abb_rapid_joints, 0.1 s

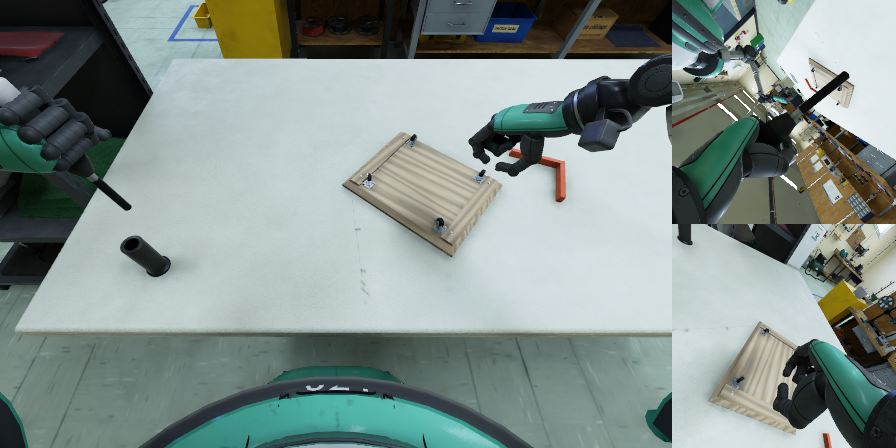R joints 20 48 -3 112 70 -82 -22, 468 -270 193, 0 0 -100, 71 70 0, 3, tips 17 34 106, 18 60 108, 6 44 74, -10 40 66, -22 39 59. L joints -49 63 54 122 -29 54 8, 417 295 344, 91 -41 -5, 42 89 16, 0, tips 34 -64 102, 20 -39 66, 5 -37 66, -10 -33 62, -22 -32 59. Torso joints 278. Base. Head 0 52. Camera 112 1 559, 54 0 -84, 0 -100 0
T_ROB_R: MoveAbsJ [19.9,48.4,-2.8,112.2,69.7,-82.1,-21.7], vmax, fine, tool0;
T_ROB_R: g_MoveTo 2.7;
T_ROB_R: Set_thumb [17.4,34.1,105.9];
T_ROB_R: Set_index [18.4,59.9,107.6];
T_ROB_R: Set_middle [6.1,43.7,74.4];
T_ROB_R: Set_ring [-9.7,40.2,65.8];
T_ROB_R: Set_little [-21.6,38.7,59.3];
T_ROB_L: MoveAbsJ [-48.7,62.9,54.3,122.4,-29.4,53.5,8.0], vmax, fine, tool0;
T_ROB_L: g_MoveTo 0.0;
T_ROB_L: Set_thumb [34.5,-64.3,102.1];
T_ROB_L: Set_index [20.0,-38.9,65.9];
T_ROB_L: Set_middle [5.0,-37.2,66.4];
T_ROB_L: Set_ring [-9.7,-33.5,61.9];
T_ROB_L: Set_little [-22.2,-32.3,58.9];
Set_torso [278.4];
Set_base [0.0,0.0,0.0];
Set_head [0.1,52.0];

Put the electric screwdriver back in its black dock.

T_ROB_R: MoveAbsJ [19.7,48.4,-2.5,112.0,69.9,-82.0,-22.0], vmax, fine, tool0;
T_ROB_R: g_MoveTo 3.0;
T_ROB_R: Set_thumb [17.5,33.9,106.0];
T_ROB_R: Set_index [18.3,60.0,107.6];
T_ROB_R: Set_middle [5.7,44.4,73.6];
T_ROB_R: Set_ring [-9.8,40.3,65.6];
T_ROB_R: Set_little [-21.5,38.7,59.3];
T_ROB_L: MoveAbsJ [-48.9,63.1,54.6,122.7,-29.7,53.2,8.6], vmax, fine, tool0;
T_ROB_L: Set_thumb [34.5,-65.6,102.3];
T_ROB_L: Set_index [20.7,-46.7,56.6];
T_ROB_L: Set_middle [5.5,-45.3,60.4];
T_ROB_L: Set_ring [-11.0,-41.6,55.9];
T_ROB_L: Set_little [-21.2,-39.3,48.9];
Set_base [-1.9,26.5,0.0];
Set_head [0.2,52.0];
